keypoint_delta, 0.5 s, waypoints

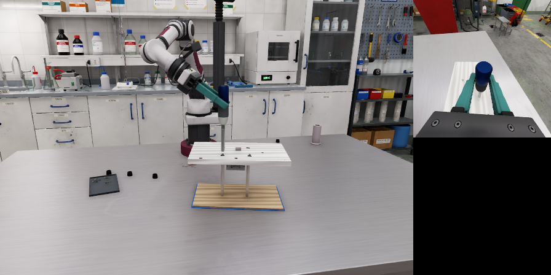R 48 136 802, 81 57 -14, -18 1 -98, 30. Camera 449, 0 28 96, 100 1 0

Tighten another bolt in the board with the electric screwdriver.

R499504499495500471506499530
